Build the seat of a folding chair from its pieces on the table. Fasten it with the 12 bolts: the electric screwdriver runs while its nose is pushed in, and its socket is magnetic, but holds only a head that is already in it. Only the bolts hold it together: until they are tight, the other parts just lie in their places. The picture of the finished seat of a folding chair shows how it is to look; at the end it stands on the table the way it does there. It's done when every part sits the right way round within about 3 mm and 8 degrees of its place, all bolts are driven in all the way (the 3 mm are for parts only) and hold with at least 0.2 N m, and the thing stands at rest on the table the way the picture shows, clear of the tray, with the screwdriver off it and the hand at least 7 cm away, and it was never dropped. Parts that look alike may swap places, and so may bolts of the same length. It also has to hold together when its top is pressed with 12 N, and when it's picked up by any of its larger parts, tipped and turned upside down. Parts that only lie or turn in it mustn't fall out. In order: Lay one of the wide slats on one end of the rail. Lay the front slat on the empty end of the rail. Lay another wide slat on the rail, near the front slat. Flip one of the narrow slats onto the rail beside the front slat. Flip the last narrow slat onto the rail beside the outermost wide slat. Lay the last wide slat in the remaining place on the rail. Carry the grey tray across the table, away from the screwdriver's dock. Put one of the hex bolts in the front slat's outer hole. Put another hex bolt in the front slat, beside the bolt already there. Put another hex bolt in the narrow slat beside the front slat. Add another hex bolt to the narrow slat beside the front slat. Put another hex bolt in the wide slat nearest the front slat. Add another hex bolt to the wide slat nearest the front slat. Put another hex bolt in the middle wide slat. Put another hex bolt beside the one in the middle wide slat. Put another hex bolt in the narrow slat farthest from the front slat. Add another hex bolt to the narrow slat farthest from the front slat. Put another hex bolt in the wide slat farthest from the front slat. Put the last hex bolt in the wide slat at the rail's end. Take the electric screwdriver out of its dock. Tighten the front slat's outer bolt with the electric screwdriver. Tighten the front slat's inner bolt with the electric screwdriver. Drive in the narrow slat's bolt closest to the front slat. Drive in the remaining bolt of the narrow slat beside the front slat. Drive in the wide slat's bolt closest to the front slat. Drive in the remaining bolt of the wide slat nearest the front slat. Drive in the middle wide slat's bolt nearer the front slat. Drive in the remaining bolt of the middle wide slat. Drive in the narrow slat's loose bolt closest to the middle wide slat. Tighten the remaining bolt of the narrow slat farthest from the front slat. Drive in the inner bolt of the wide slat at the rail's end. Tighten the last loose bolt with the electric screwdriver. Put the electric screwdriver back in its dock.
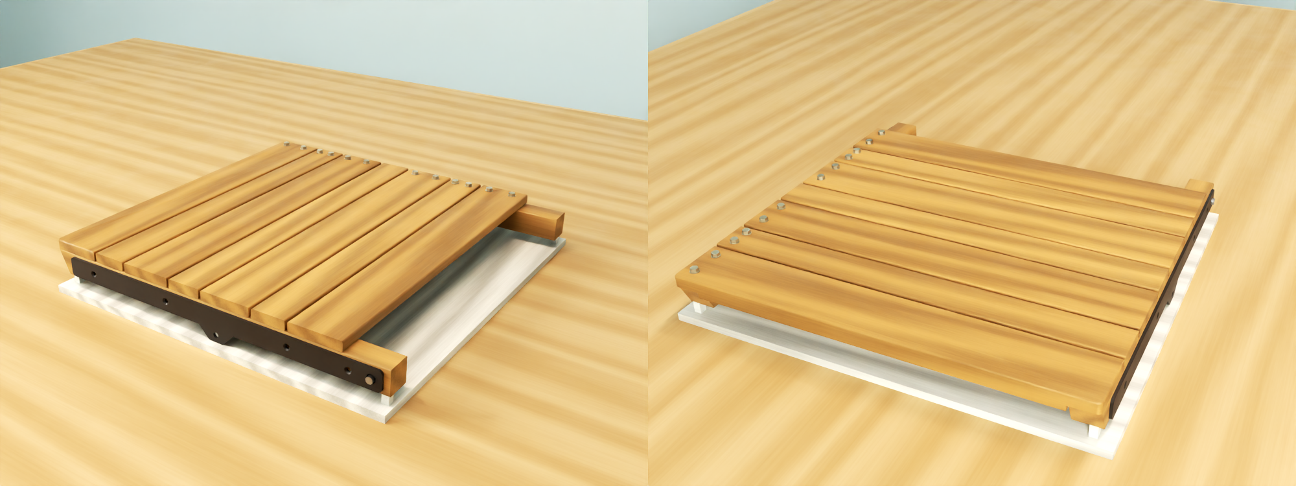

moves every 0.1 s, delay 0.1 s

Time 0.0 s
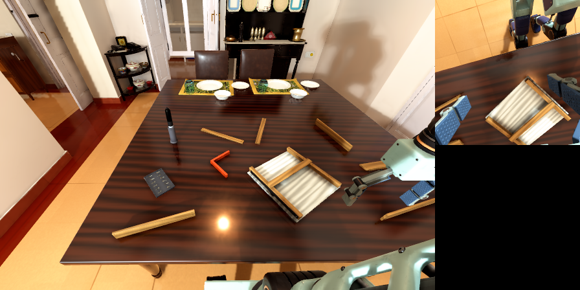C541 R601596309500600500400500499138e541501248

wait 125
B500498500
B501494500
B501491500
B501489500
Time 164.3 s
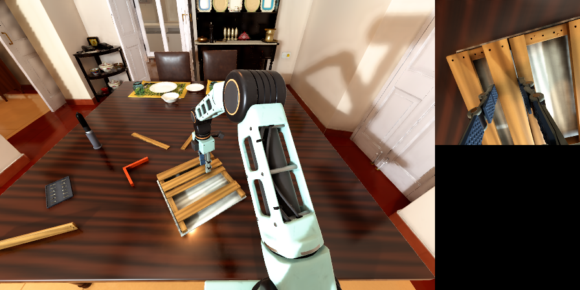C541 R485653390500600501554500416043e517533324

R500503500
R500502500
R500502500
hold
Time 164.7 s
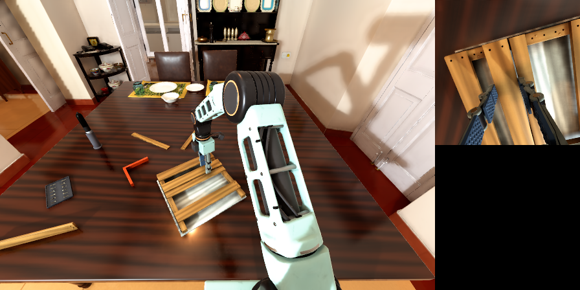C541 R485654390500600501554500416043e516534325

R500501500
hold
hold
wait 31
R500500500500500500515
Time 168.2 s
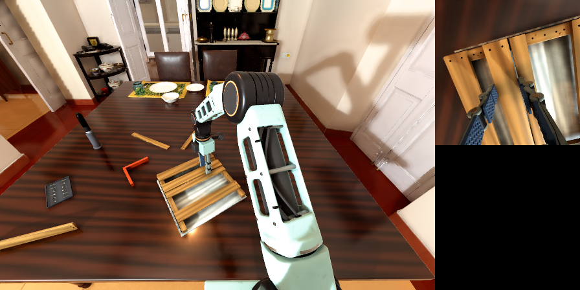C541 R485655390500600501554500416043e516534325

R500500500500500500510
hold
hold
hold
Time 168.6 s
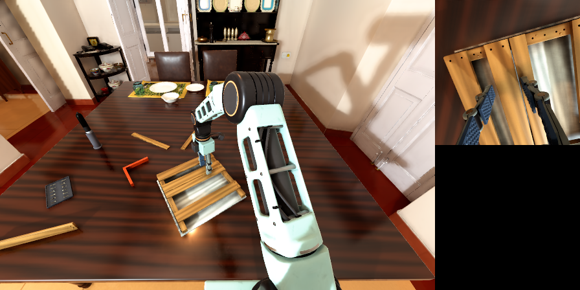C541 R485655390500600501554500416053e516534325

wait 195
R500499500
R499491501501499499500
R497482504502498499492
R490483512506495497500
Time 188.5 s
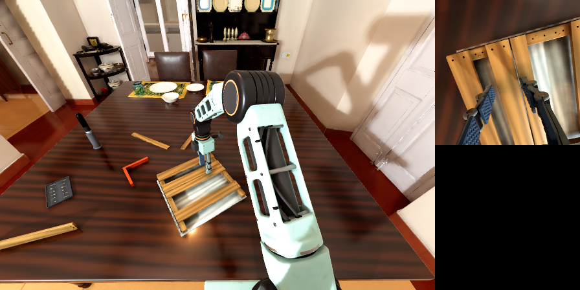C541 R484651391501600502555501417047e516533324

R482490521511491495500
R472497530516487492500
R467499537519484490500
R464500540521482488500
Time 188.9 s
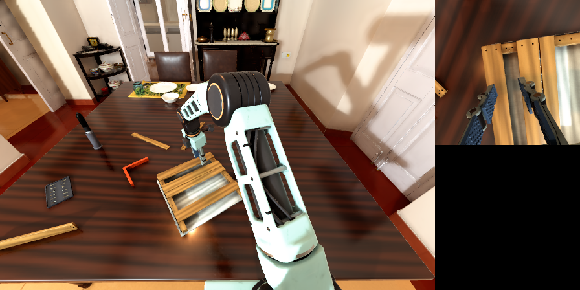C541 R474648403509597524570511429045e505535322

R464500542521483486500
R463500542521484484500
R462501542520484483500
R464501538519485484500
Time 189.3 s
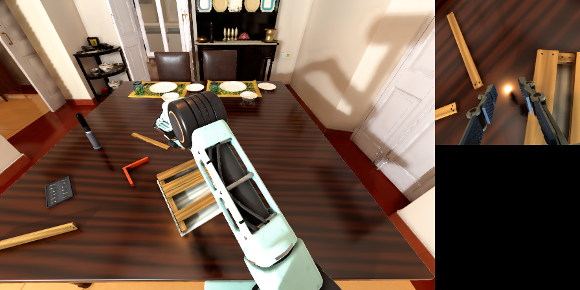C541 R460649418519584550585511449045e491543320

R469500533517488485500
R477499525513491488500
R483499518510493491500
R492499510506496495500
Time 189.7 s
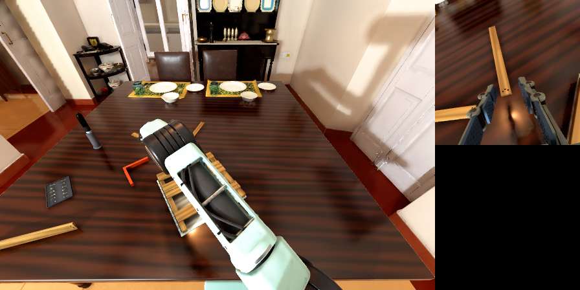C541 R448649431525566571594501466045e475562318

hold
hold
hold
hold
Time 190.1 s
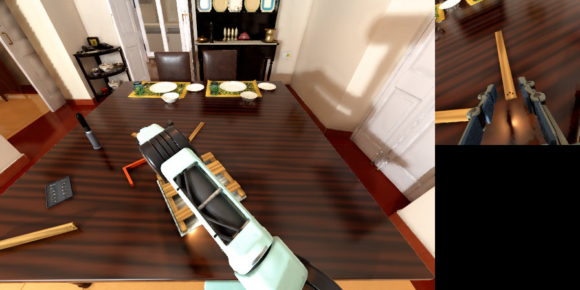C541 R447649432525564572595500468045e474563318

hold
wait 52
R500503502500500500494
R501512507
R502522511
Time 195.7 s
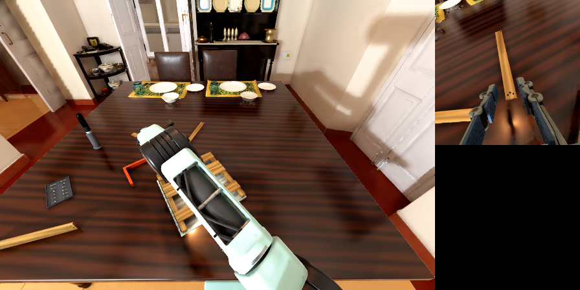C541 R447651434525564572595500467038e474565319

R502529512
R501530510
R501525506
R500517502
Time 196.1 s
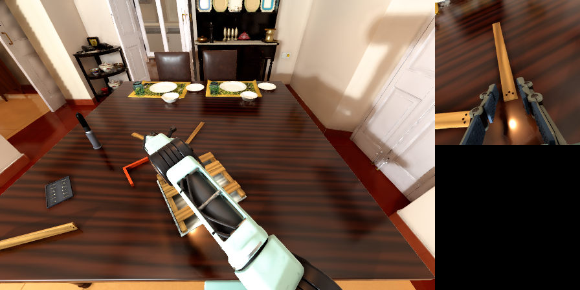C541 R448663437525565572594500467039e474577323

R499510500
R499507500
R500504500
R500503500
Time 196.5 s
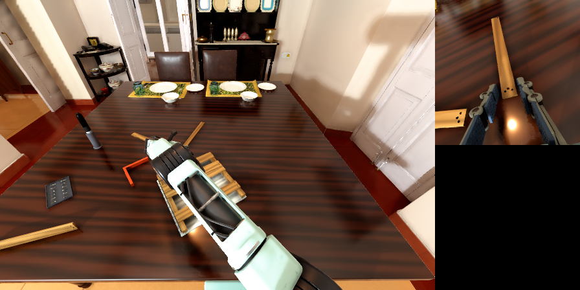C541 R448666438525564572595500467039e474579323

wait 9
R500501500
R500500500500501500490
R500500500500501500461
hold
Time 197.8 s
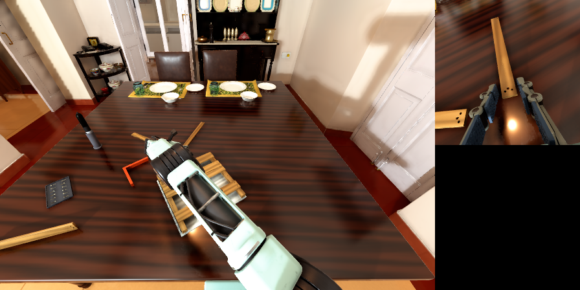C541 R448666438525564572594500467028e474580323

hold
hold
hold
hold
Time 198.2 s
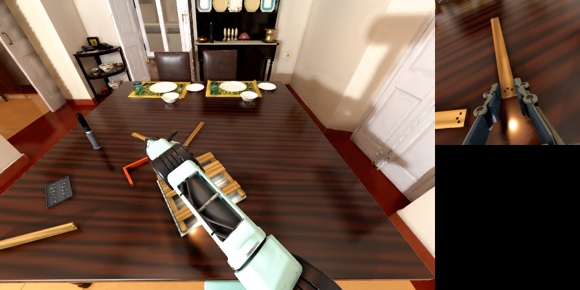C541 R448666438525564572594500467028e474580323

hold
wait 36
R501493499
R501482499
R505471493497502501500
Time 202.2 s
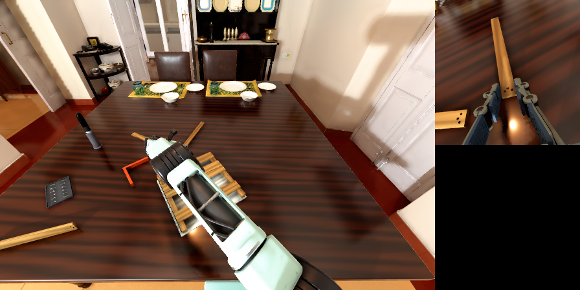C541 R448664437525564572594501467028e474579323

R511466485494506502500
R517462478492509503500
R521461472490511504500
R523461470488512505500
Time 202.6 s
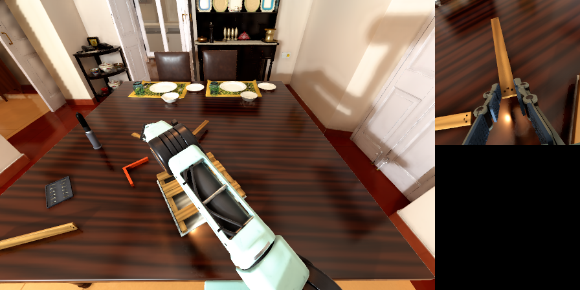C541 R454647429529573562590501457028e479558320

R523461469488512506500
R523463469488513507500e521464492
R523462470488514507500
R524462471488515508500
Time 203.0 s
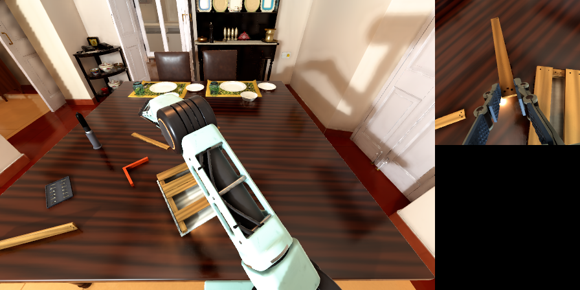C541 R464630416531585543580501441028e489541317

R524461472487516510500
R524459474487516511500
R523457477487517513500
R522456480488517514500
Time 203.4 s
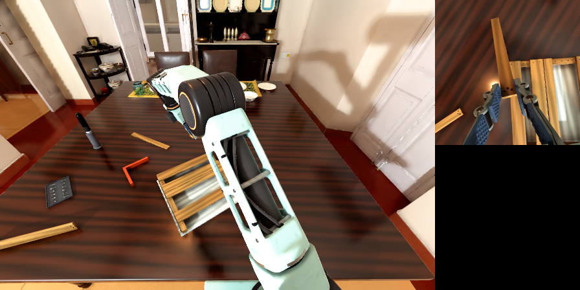C541 R474612405523595520564501423028e501531316

R520455483489517514500
R519456486490517515500
R517459490491517516500
R516464495492518517500
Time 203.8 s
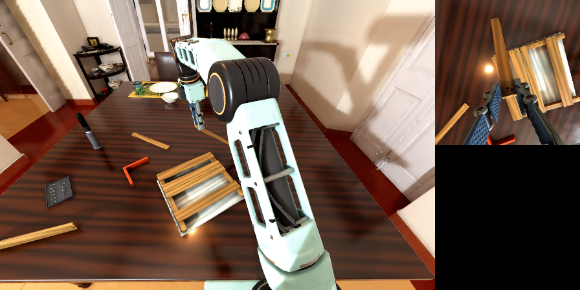C541 R481595399506600505546501411028e510527316

R515473499492518517500
R513480504494518518500
R510486508496517518500
R508490512497517518500
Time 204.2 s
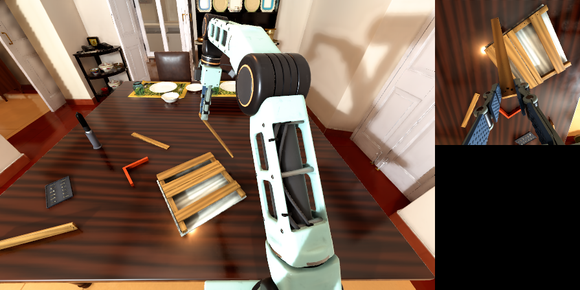C541 R487584400480598497520501402028e521525317

R507493517498518518500
R505496521500518518500
R504498524501518519500
R503500529502517519500
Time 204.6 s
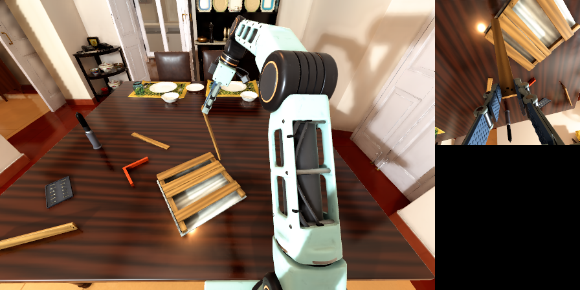C541 R490581409451587505491500400028e534525318

R503502534503517518500
R501505539505518517500
R499508544506518517500
R498510547507517517500
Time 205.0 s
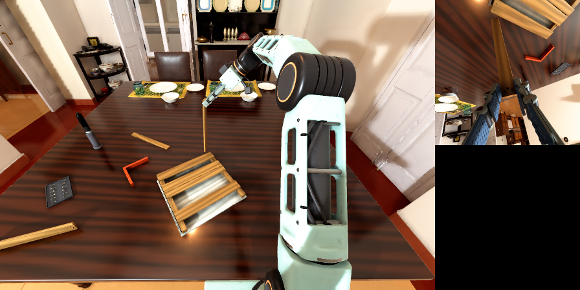C541 R490582423435573522468500405028e539526320

R497511548508517516500
R499514542508516513500
R500518532507512510500
R504523517504507506500e507508506
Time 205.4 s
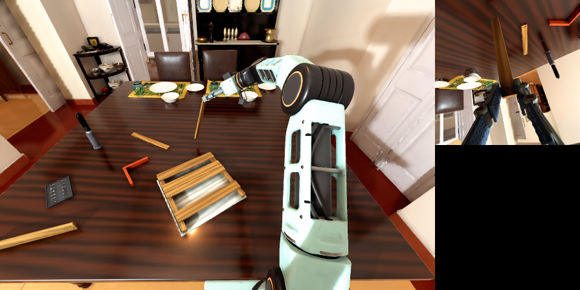C541 R490589443428552546446500416028e546533326

R509529503502504502500
R514528493
R519522486
R523516483500499500500
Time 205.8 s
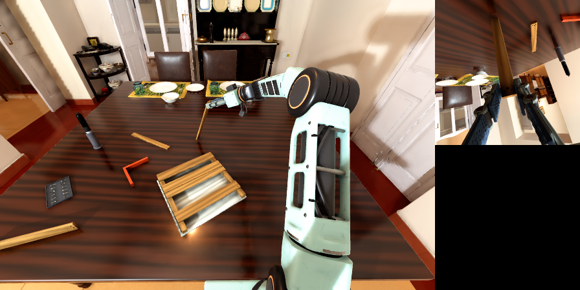C541 R495599443429550550443500418028e549534326

R524513483
R525514483498499498500
R526517482497500496500
R526520482495500493500
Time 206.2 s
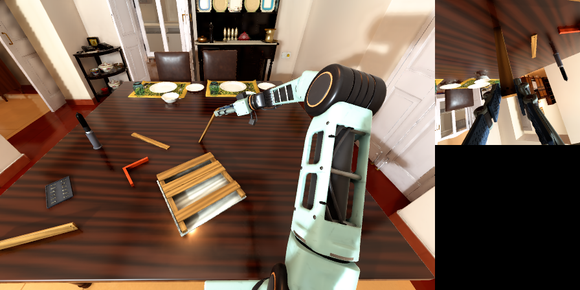C541 R507606434430552549443500418028e557531321

R527524481493500491500
R527529482491499488500
R526534482489499485500
R523538483488500483500
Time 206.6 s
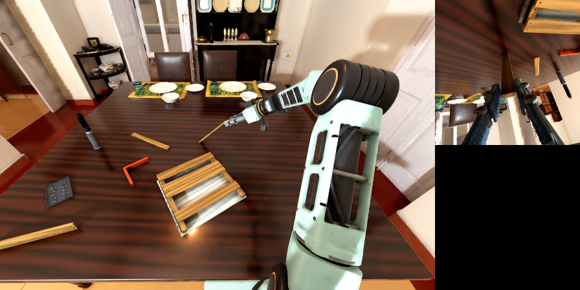C541 R519617426439567542443500418028e555529320

R522538484488500482500
R521538485487500481500
R519539487487500481500
R516541489487500481500
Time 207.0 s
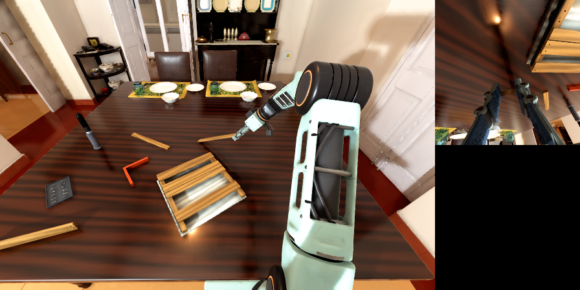C541 R528634420459587528443500418028e547531324

R513541491487500481500
R510539493488500481500
R507536495489500482500e464526519
R504533496489500483500
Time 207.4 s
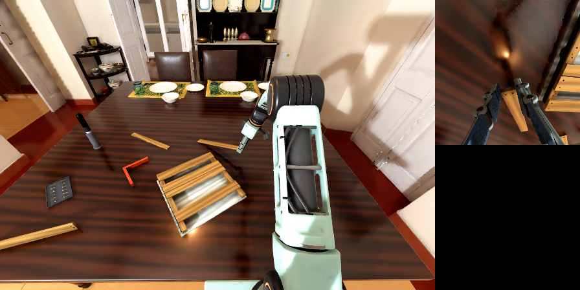C541 R533650416483598511444500417028e534540332

R501531498490500485500
R501527499493500489500
R501523500496500494500
R501516500
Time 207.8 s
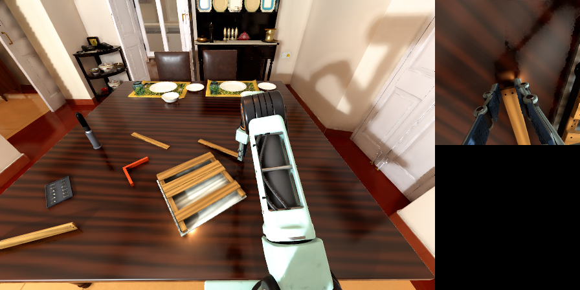C541 R533662416499600500444500417028e526552338

R500509500500500499500
R500504500
R500503500
R500502500
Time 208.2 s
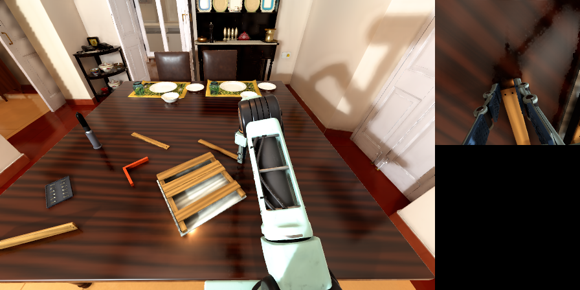C541 R533665416500600500444500417027e525553338

hold
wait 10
R500501500500500500514
R500501500500500500511
hold
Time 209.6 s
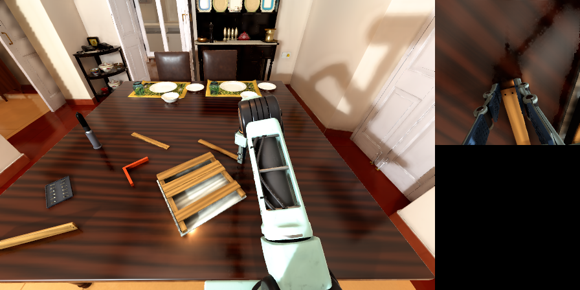C541 R533665416500600501443500418031e525553339

hold
R500497500
R498489501
R494485504
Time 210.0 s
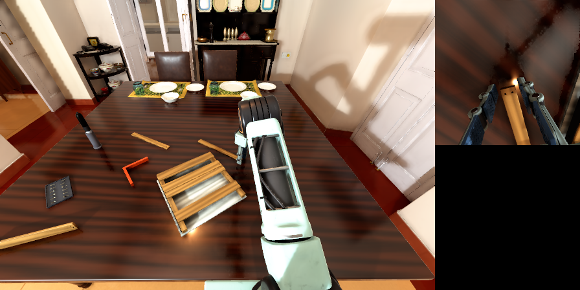C541 R533664416500600500443500418042e525552338

R486489510
R478495515
R472499519
R470501520
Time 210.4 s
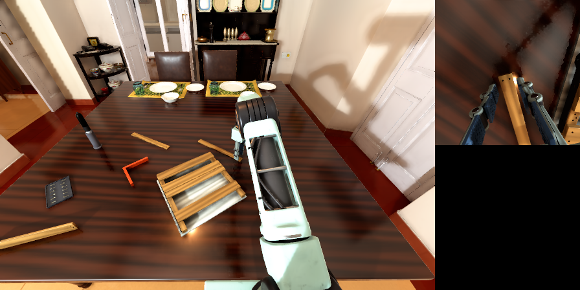C541 R528660419500600500443500418039e523554339

R474503518
R482506513
R490510507
R495512503
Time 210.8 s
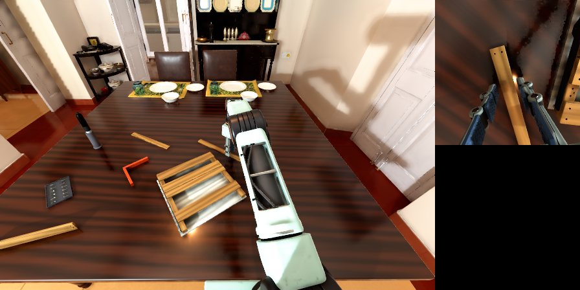C541 R517662427501600500443500418039e520567343

R499509501
R500506500
R500503500
R500502500
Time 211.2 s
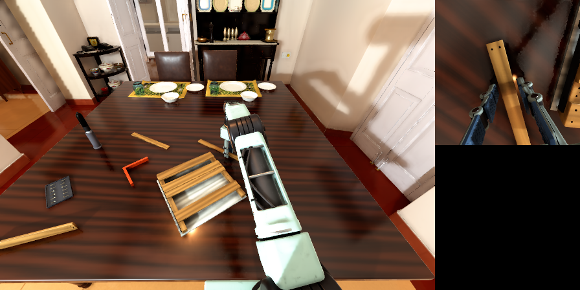C541 R516665428500600500443500417039e519569343

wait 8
R500500500
R500498500
R500497500
hold
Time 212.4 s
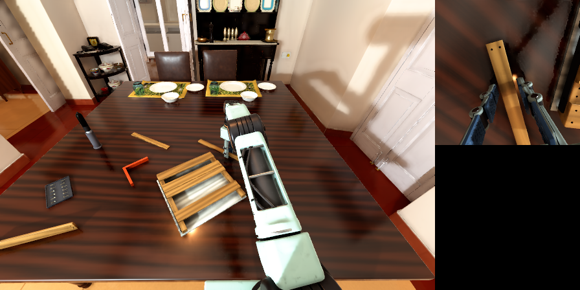C541 R516665427500600500443500417039e520568343

R500499501
hold
hold
hold
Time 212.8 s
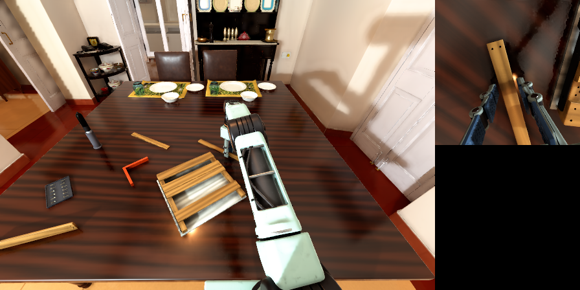C541 R516664428500600500444500417039e520569343

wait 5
R499500500500500500461
hold
R500500500
hold
hold
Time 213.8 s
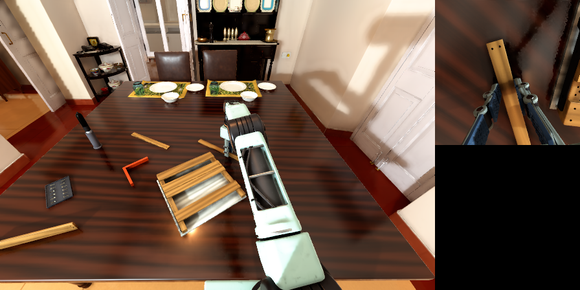C541 R516664428500600500444500417028e520569343

hold
hold
hold
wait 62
R500497500
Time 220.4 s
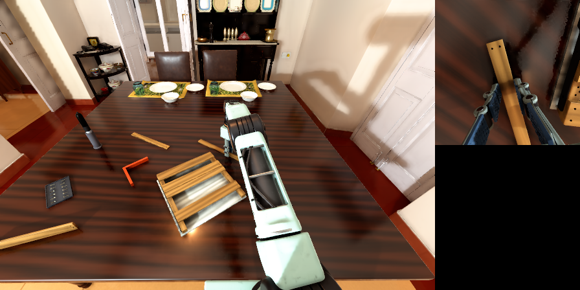C541 R516664428500600500444500417027e520569343

R500488500
R499478499
R497471498500498500500
R494470495499494500500
